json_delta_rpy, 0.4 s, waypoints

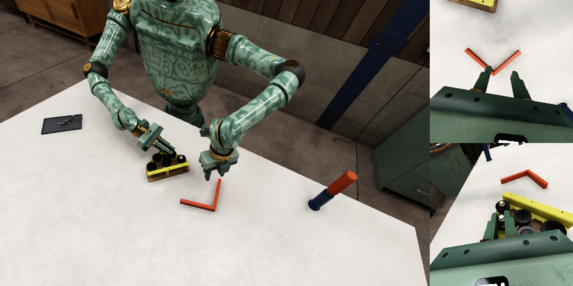R 446 218 59, -9 91 -41, 100 10 -1, 14. L 497 435 133, 0 0 -100, -76 65 0, 43. Base. Camera 852 522 711, -63 -19 -75, -44 89 14

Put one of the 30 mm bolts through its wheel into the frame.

{"right": {"position": {"x": -0.2, "y": -0.5, "z": -0.6}, "grip": 0.26}, "left": {"position": {"x": 0.0, "y": -0.1, "z": 0.1}, "rotation": {"roll": -0.1, "pitch": -0.1, "yaw": 0.0}}}
